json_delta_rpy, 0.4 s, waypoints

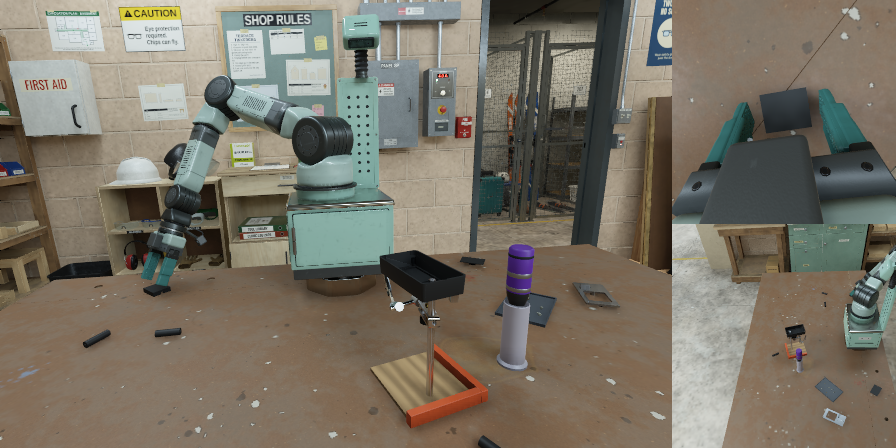R -24 -500 39, 38 -33 -87, -67 -74 -1, 72. Camera 917 -73 391, -97 7 -24, 8 100 -4

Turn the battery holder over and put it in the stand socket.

{"arm": {"position": {"x": -0.3, "y": 2.4, "z": -17.2}}}
